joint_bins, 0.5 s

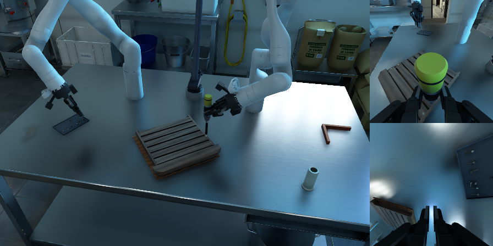R joints -47 37 -13 102 -17 59 -2, 418 -468 119, 0 46 -89, -75 -59 -30, 8. L joints -2 31 7 120 -60 69 -28, 393 129 190, -11 -80 -59, -99 15 -1, 31. Camera 1415 219 914, -78 -15 -61, -19 98 0

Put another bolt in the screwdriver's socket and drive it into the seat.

147 116 155 141 130 110 68 26 128 128 128 128 128 128 128 1
